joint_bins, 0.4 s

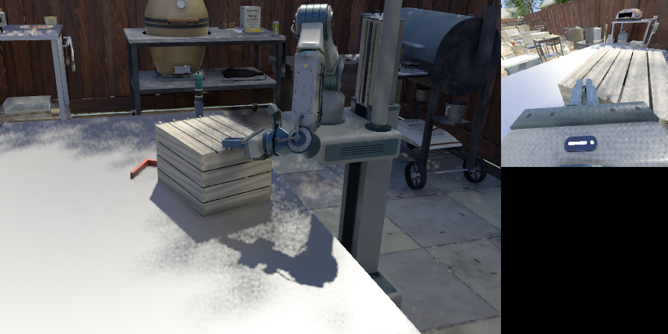R joints -55 53 5 94 -77 93 -33, 500 312 211, 69 -70 -17, -71 -71 1, 6. Torso joints 528. Base. Camera 854 1556 662, -30 -88 -37, -95 31 2

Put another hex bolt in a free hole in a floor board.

128 129 128 126 128 128 127 0 128 128 128 128
